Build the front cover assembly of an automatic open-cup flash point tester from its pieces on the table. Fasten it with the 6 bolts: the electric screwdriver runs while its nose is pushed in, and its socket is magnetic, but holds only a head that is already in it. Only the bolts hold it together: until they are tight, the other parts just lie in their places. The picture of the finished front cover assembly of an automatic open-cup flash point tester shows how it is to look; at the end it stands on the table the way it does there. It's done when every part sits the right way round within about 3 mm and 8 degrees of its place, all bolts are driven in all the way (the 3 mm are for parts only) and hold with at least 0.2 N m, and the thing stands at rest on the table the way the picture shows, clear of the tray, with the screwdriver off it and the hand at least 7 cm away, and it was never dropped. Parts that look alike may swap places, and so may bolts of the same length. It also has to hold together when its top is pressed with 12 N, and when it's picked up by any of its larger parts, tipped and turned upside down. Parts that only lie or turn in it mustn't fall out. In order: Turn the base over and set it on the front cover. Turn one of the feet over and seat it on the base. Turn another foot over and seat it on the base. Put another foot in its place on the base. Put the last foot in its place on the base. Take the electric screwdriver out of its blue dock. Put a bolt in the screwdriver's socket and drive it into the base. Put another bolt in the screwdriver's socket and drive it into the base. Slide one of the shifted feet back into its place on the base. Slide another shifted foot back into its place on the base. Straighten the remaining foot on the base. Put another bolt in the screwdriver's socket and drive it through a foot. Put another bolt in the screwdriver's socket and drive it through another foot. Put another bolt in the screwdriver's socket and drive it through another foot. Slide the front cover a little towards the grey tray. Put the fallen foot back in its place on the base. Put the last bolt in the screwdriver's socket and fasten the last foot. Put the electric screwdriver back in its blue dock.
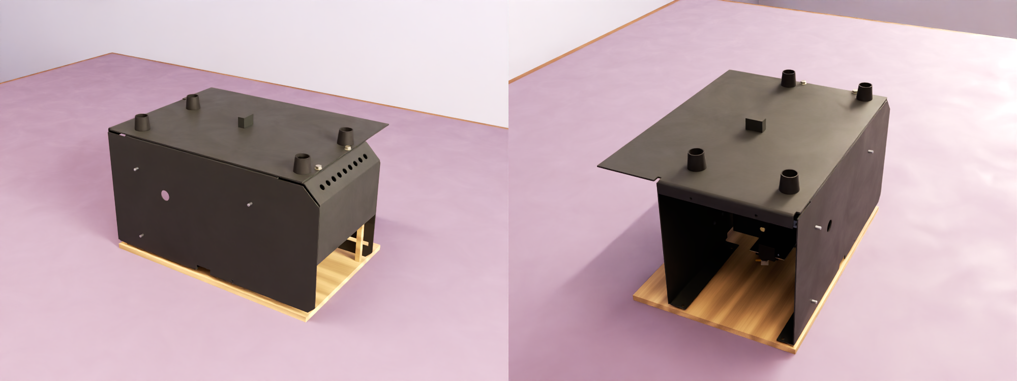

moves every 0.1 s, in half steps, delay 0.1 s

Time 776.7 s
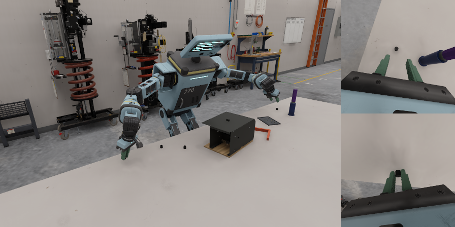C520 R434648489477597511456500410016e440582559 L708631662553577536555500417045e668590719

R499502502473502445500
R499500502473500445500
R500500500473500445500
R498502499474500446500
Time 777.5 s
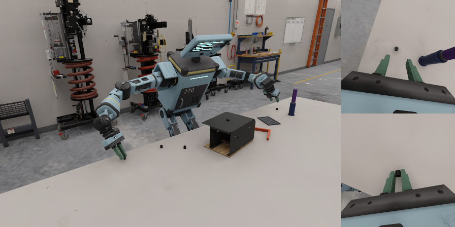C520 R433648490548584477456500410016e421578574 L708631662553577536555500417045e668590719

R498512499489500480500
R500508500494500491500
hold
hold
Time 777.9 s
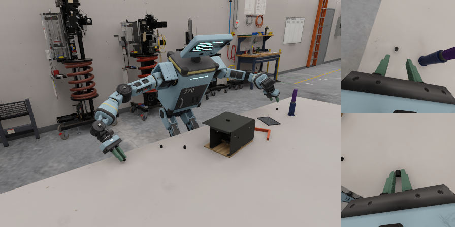C520 R433651490564569468455500411016e422582574 L708631662553577536555500417045e668590719

hold
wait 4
R500502500
R501504498
R501506498
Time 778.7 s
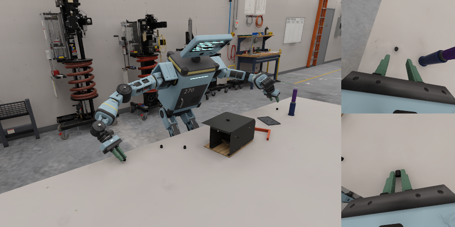C520 R433651490564569467455500411016e422582574 L708631662553577536555500417045e668590719

R500504500
R500504500
R500504500
R501504498
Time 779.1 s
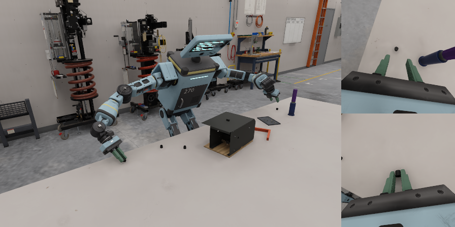C520 R433652490564569468455500411016e423583573 L708631662553577536555500417045e668590719

R500504500
R500504500
R500506500
R500500500
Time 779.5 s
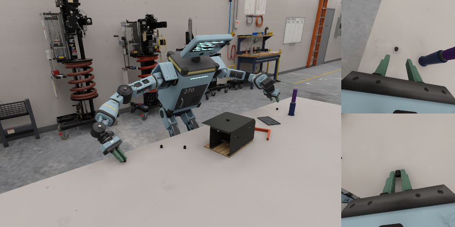C520 R433652489565569467455499411016e423583573 L708631662553577536555500417045e668590719

hold
hold
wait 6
R500500500500500500518
hold
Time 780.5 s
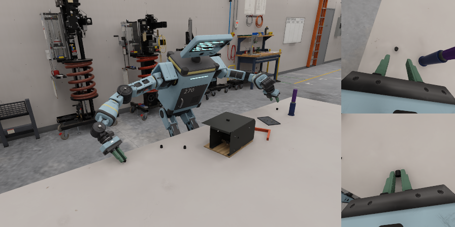C520 R433652489564569468455500411016e423583573 L708631662553577536555500417045e668590719

hold
hold
hold
hold
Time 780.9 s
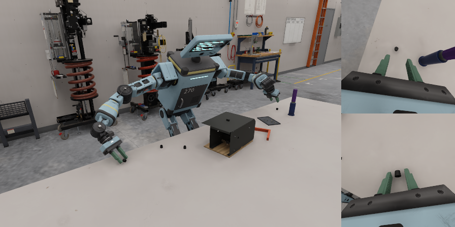C520 R433652489564569468455500411034e423583573 L708631662553577536555500417045e668590719

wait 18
R500494500502500504500
R500490500506500512500
R500486500513500526500
R500484500520500538500
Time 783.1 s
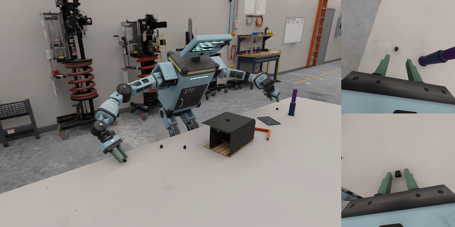C520 R433651490560575470455500411034e422581573 L708631662553577536555500417045e668590719

R500484500523500545500
R498488499523500548500
R500490500525500551500
R500488500527500555500e534504465
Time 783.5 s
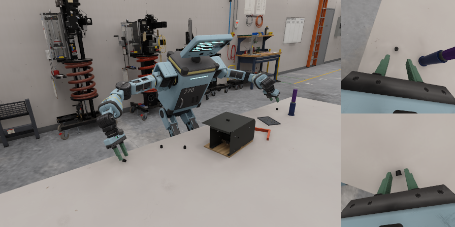C520 R433648490531594485455500410034e422577573 L708631662553577536555500417045e668590719

R500486500527500555500
R500486500529500557500
R500488500529500557500
R502486497529500557500
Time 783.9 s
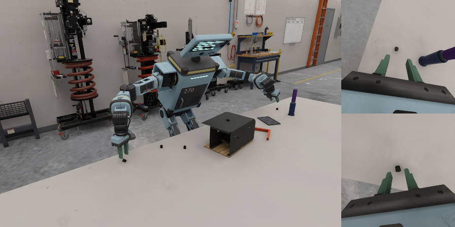C520 R433645490496600502455500411034e431579564 L708631662553577536555500417045e668590719

R503492499527500555500
R504500501527498553500
R502510501522498542500
R502518501516500530500
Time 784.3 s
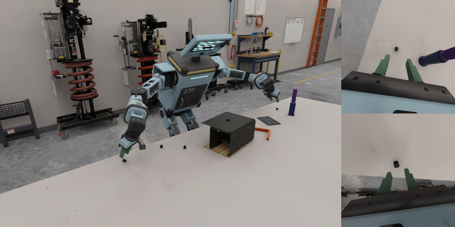C520 R434643489458588521455500411034e450583553 L708631662553577536555500417045e668590719

R498518503509500518500
R499514502
R499508502
hold
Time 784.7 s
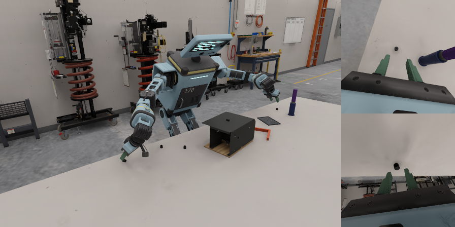C520 R434647489445579527455500411034e462587549 L708631662553577536555500417045e668590719

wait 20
R500502500
R500506500502502501500
R502510501
R503510499500502500500
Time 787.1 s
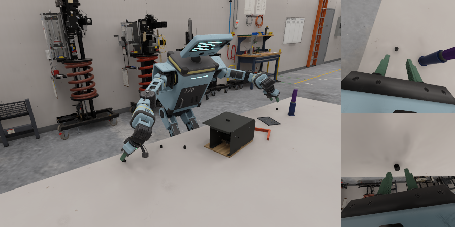C520 R433648489445579528455500411034e464587549 L708631662553577536555500417045e668590719

R500510500
R501510498500502500500e525506495
R503510499e533508494
R503506499500502500500e534508497
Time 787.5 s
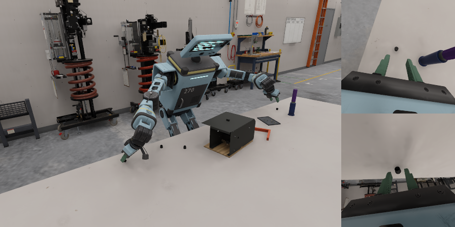C520 R434650489445579529453500411034e469589548 L708631662553577536555500417045e668590719

R501508503500502500500
R499510504
hold
hold
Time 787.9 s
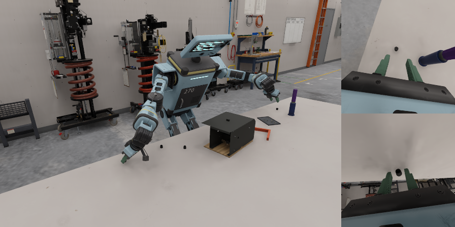C520 R434652490446579530452500412034e473590548 L708631662553577536555500417045e668590719

R500500500
hold
hold
hold
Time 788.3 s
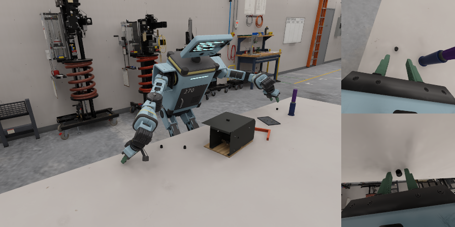C520 R434652490446579530452500412034e472590548 L708631662553577536555500417045e668590719

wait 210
R499504497498500496500
R499504497494500488500
R500502500490500483500
R496500502490502486500
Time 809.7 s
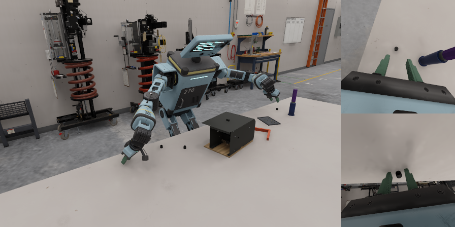C520 R434652489450582527453500412034e467589549 L708631662553577536555500417045e668590719

R502502501494502491500
hold
R501502498
R498504499
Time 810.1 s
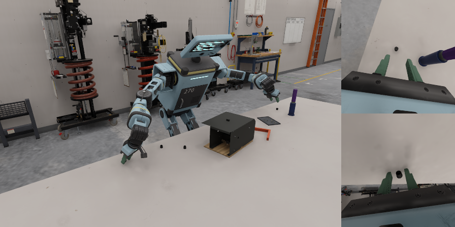C520 R434653490455586524452499412034e457587551 L708631662553577536555500417045e668590719

hold
R499504502
hold
R500500500
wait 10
R499500502
R499498502500500500497
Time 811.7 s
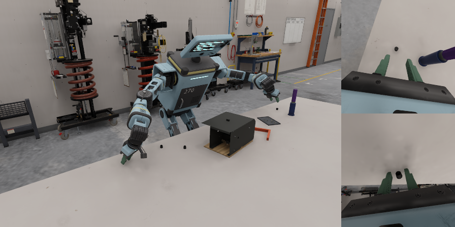C520 R434653489455586524452500412034e458587551 L708631662553577536555500417045e668590719

hold
R500500500500500500497
hold
R500500500500500500497
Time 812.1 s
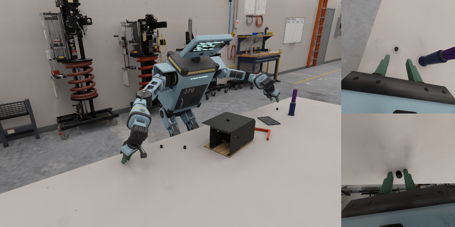C520 R434653490455586524452500412028e457587551 L708631662553577536555500417045e668590719

hold
R500500500500500500497
hold
R501500498500500500497
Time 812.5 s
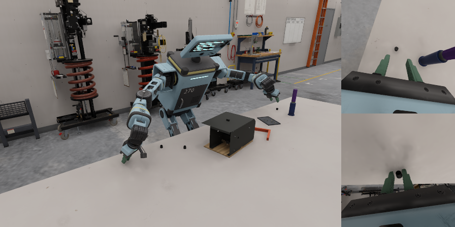C520 R434653490455586524452500412022e457587551 L708631662553577536555500417045e668590719

hold
R500500500500498500497
hold
R499500502500500500497
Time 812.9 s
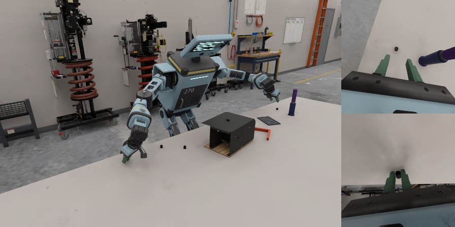C520 R434653490455586524452500412016e457587551 L708631662553577536555500417045e668590719

hold
R500500500500500500497
R501500498500500500497
hold
R500500500500500500497
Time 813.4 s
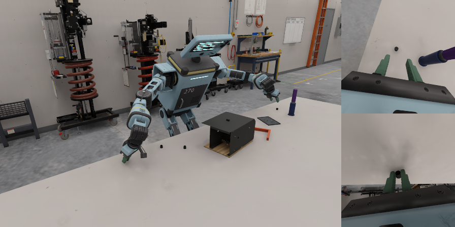C520 R434653490455586524452500412015e457587551 L708631662553577536555500417045e668590719

hold
hold
hold
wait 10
R503490499499500497500
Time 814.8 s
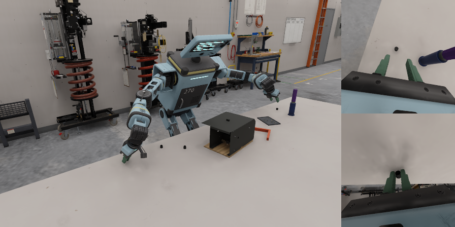C520 R434653490455586524452500412015e457587551 L708631662553577536555500417045e668590719

R507476500498500496500
R517454500495496489500
R529436501493494483500
R545426502487494476500
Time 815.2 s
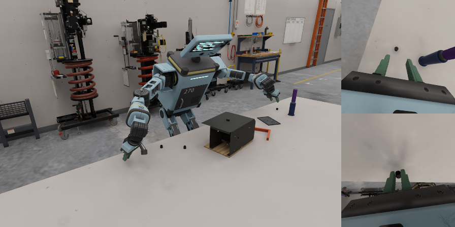C520 R436648490458588522453500412015e452584552 L708631662553577536555500417045e668590719

R561424503486492471500
R577428505487490469500
R587438504487490469500
R595452503488492468500
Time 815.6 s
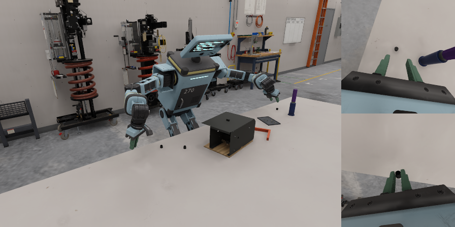C520 R449631490475596511459500409015e440576558 L708631662553577536555500417045e668590719

R600464503488492468500
R605474507488490468500
R608482509490490466500
R610486510490490466500
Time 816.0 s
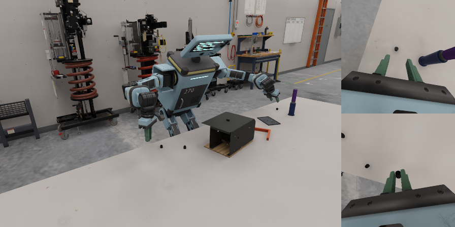C520 R470623491498600500466500406015e437575560 L708631662553577536555500417045e668590719

R611486509490492466500
R611486509491492467500
R612488510492490465500e509502494
R611488511492490465500
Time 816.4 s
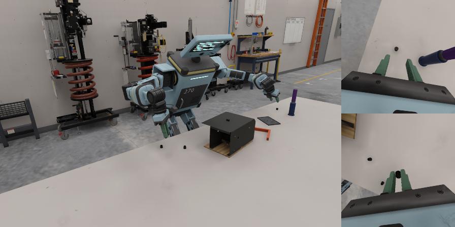C520 R494619493523597493472500404015e438576559 L708631662553577536555500417045e668590719

R611486511492490465500
R612486510492490465500
R611484509492490465500
R610482510492490465500
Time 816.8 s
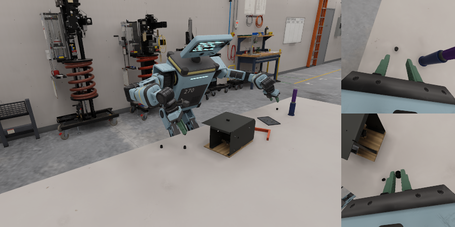C520 R518616496547588490479500402015e441577557 L708631662553577536555500417045e668590719

R608480509495492465500
R610480510495492465500
R610482513495490465500e540520484
R610482513497490466500
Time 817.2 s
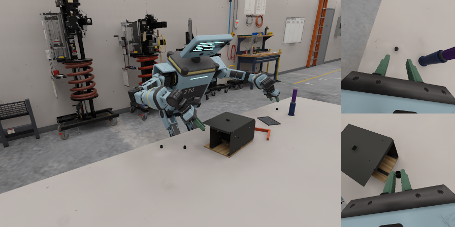C520 R543612498568572491486501401015e448582554 L708631662553577536555500417045e668590719

R604484511497490466500
R599490512497492469500
R587496512498494472500
R562506509498494479500
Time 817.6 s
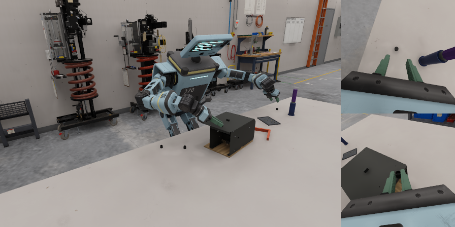C520 R566609501585553495494501400015e459588551 L708631662553577536555501417045e668590719

R538514505499496484500
R519516501
R506512502
R502504501
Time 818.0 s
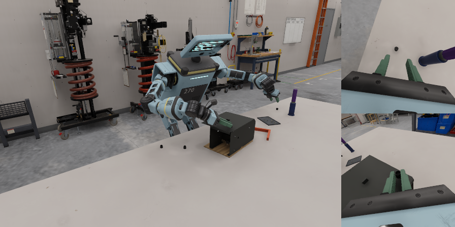C520 R575611502590543497497500400015e465594550 L708631662553577536555500417045e668590719

hold
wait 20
R500502500
R498504499
R498506499
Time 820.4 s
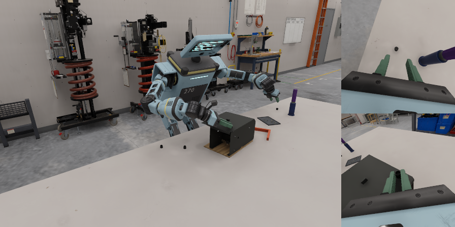C520 R576612502590543497497500400015e465594550 L708631662553577536555500417045e668590719

R498506499
hold
R500504500
R500506500
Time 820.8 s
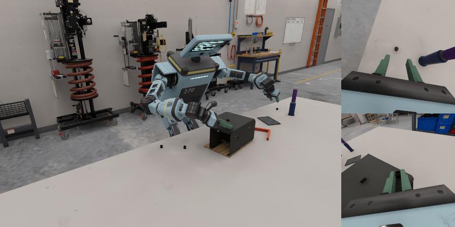C520 R575613502590543497497500400015e465595551 L708631662553577536555500417045e668590719

R500506500
R500504500
R500504500
hold
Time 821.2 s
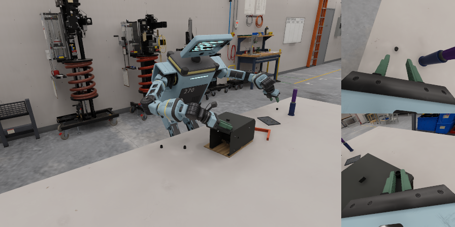C520 R575614502590543497497500400015e465595551 L708631662553577536555500417045e668590719

R500500500
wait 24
R500500500500500500513
hold
hold
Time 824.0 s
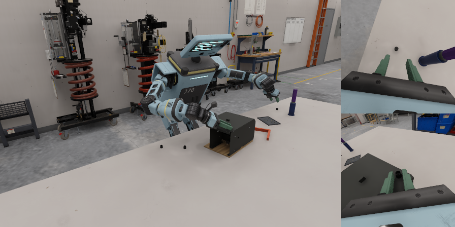C520 R575614502590543497497500400024e465595551 L708631662553577536555500417045e668590719

hold
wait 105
L500500500500500500503
R498494499 L500494500499498502500
R497484501500498500504 L499486502495496507493
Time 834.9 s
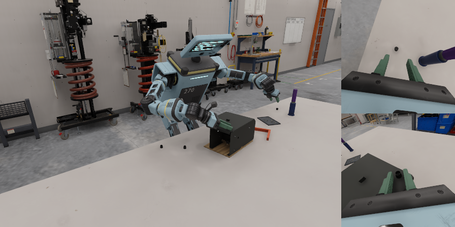C520 R575614502590543497497500400028e465595551 L708631662553577536555501417048e668590719

R485472504501494503500 L499470502491494513500
R469462510500488507500 L499454502487490518500
R444462517499480509500 L501442503482488522500
R424474525499474512500 L502440504480486525497
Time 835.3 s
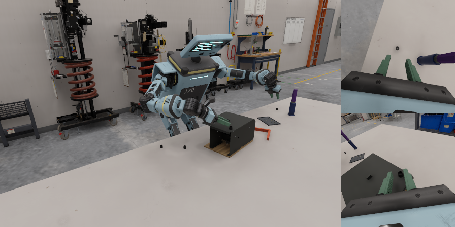C520 R571607503589546503503500400032e464592550 L708623662542585532560500420041e668587719

R409486527499472516500 L509440511480486525507e503468509
R403496528497472515500 L516446519478486524500
R400502528497472515500 L525460527477484523500
R401504531497470515500 L534482531477484523497
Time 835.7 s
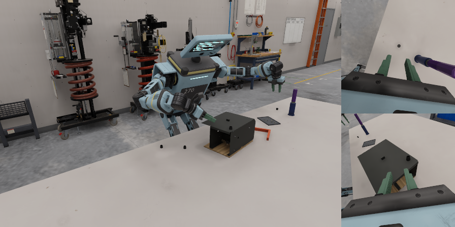C520 R551605509581555519523500403032e454588552 L710611665522595521568500427038e669581721

R401504531497470515500 L539504532477486523507
R399506530495470514504 L534526531478486521500
R397506529493470514500 L526542525476486520500
R397510529493470514500 L519552518475486519500
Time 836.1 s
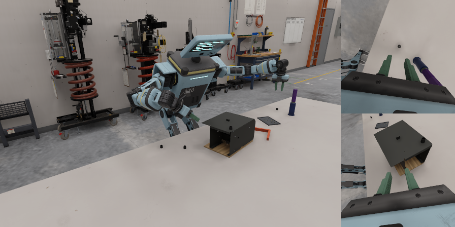C520 R529606515569564533544500410036e445584556 L718613672504600506576501435035e668579725

R399514527493470514500 L512560511475484519500
R399520527493470514500 L506568502473484518500
R401530524493472514500 L504570498473486518500
R408540521492472512503 L501566496474486516500
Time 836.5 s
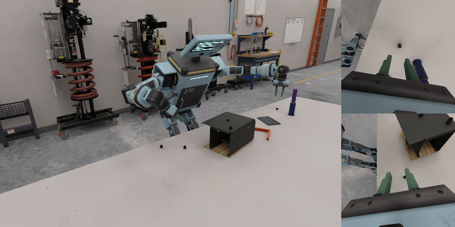C520 R507609521554573542562500421036e436581561 L720627673490598485583500445035e666579730

R416556520490470510500 L499564494473486515500
R429570519489470512497e477492518 L499562497474486513500
R444582515489472512500 L501556498480490511500
R457588509488472511500 L501548498488494506500
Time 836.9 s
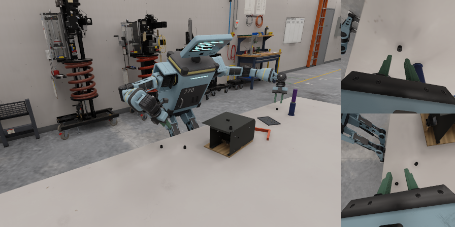C520 R490622525538580547577500436034e430579566 L720641673482592465588500453035e665581732

R468590507489474509500 L499534497493496503500
R475582505490476508500 L498520499e501500498
R482566502492482504500 L500508500
R490550500493490503500 L503502499500500500500
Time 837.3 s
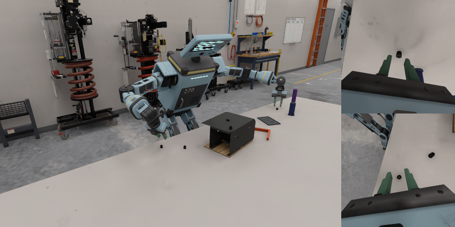C520 R483640527525585546588500452034e429581566 L720647672480590461590500455035e665583732

R497534501496496502500 L500502500
R500520500
R500510500
R500504500500500500500
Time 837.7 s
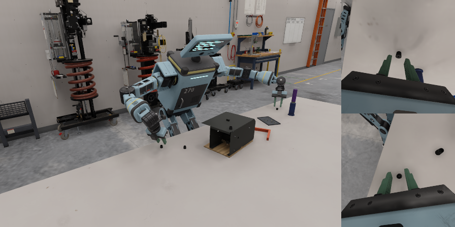C520 R482647527522586545589500455034e430583566 L720648672480590461590500455035e665583731

hold
hold
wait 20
L500504500
L500506500
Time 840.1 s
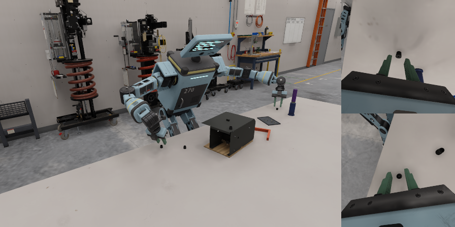C520 R482647527522586545589500455034e430584566 L720648672480590461590500455035e665583731

L500508500
L499510502
L501510503
L502510501
